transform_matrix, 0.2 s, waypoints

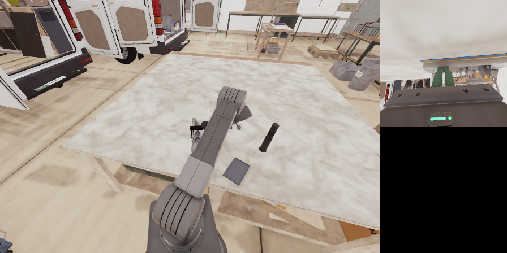R 620 -277 33, 14 78 -61, -98 18 -1, 6. Base. Camera -86 -13 736, 72 -10 -68, -13 -99 0
matrix: -0.106 -0.984 0.145 0.620 -0.606 0.179 0.775 -0.277 -0.789 -0.006 -0.615 0.033; gripper: 0.006
base: 0.000 0.000 0.000

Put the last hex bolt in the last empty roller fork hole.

matrix: -0.107 -0.984 0.144 0.621 -0.607 0.179 0.774 -0.278 -0.788 -0.005 -0.616 0.033; gripper: 0.003
